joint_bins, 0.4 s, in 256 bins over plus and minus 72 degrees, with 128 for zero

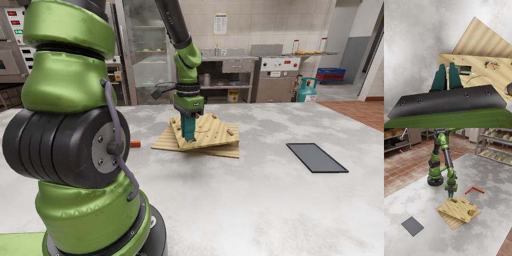R joints 15 18 -8 123 -8 49 24, 309 -122 66, -2 3 -100, 90 45 -1, 11. Camera -174 -122 314, 90 -2 -43, -3 -100 -1

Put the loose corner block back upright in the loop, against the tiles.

117 125 129 125 104 133 124 123
